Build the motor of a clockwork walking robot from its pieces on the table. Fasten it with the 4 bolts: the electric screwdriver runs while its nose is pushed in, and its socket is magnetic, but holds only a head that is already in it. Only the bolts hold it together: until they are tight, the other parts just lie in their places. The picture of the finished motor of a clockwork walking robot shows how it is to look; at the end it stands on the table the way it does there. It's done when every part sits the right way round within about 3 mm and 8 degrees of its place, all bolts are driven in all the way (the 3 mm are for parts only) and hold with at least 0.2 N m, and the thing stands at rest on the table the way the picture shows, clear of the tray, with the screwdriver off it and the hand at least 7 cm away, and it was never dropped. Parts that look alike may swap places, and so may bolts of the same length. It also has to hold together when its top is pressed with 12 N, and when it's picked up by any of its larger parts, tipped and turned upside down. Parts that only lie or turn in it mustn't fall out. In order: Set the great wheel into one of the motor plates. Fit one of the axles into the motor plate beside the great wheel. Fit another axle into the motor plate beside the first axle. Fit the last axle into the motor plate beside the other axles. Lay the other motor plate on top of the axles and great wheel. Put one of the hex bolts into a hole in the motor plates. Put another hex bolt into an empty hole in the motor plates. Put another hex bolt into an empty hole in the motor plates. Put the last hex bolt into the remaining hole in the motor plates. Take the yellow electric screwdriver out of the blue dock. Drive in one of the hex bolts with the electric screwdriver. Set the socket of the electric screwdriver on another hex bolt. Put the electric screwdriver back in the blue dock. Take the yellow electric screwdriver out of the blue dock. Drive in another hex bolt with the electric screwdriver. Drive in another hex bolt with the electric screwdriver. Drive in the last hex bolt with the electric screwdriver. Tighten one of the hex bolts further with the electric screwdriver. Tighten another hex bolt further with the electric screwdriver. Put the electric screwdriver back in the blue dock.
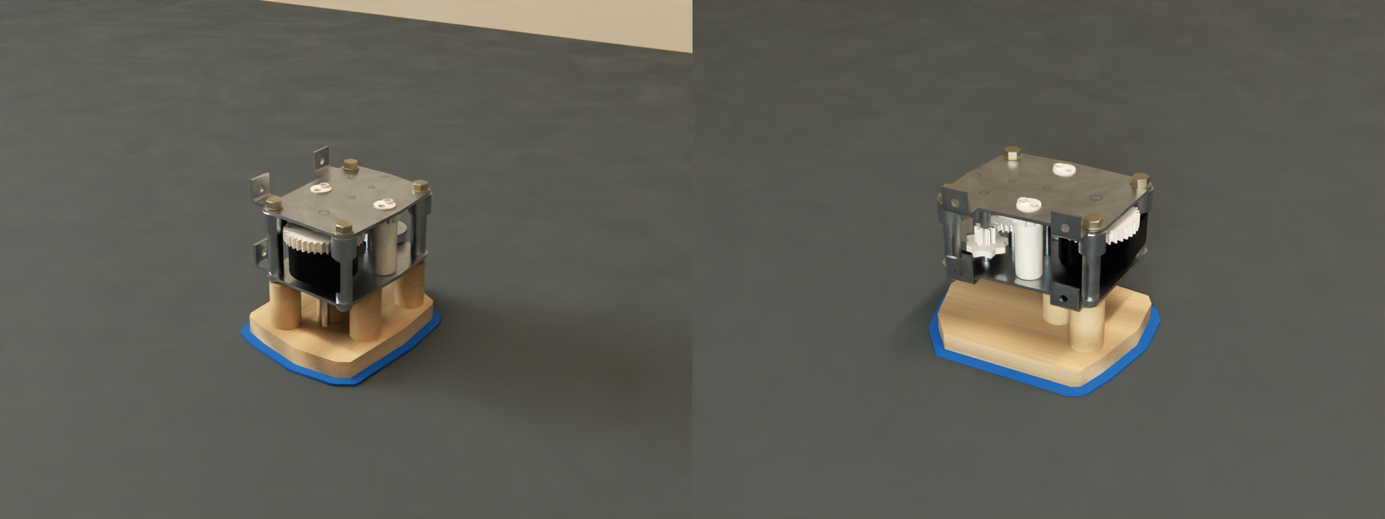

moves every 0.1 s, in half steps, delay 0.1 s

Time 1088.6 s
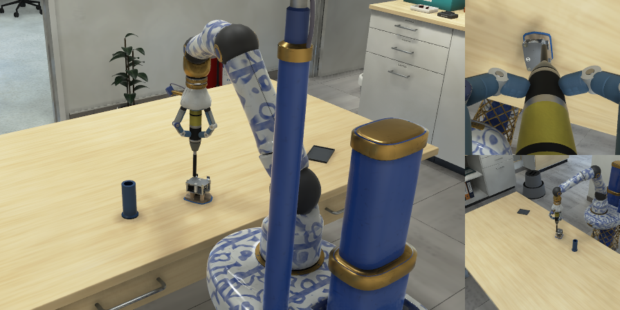C525 R481670639498600500588502548029t500479632i522512632m482510632e507584564

hold
hold
hold
hold
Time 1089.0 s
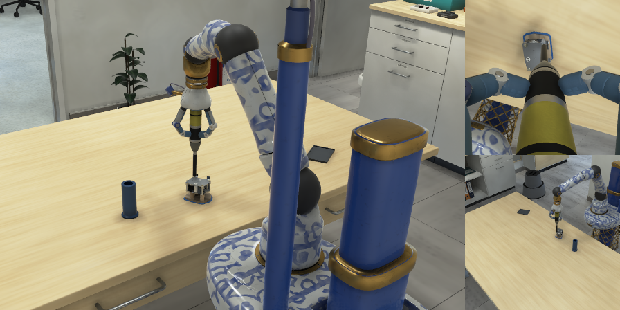C525 R481670639498600500588502548029t500479632i522512632m482510632e507584564

hold
R502498500500500502500
R506498501499500504500
R514498501500500510500
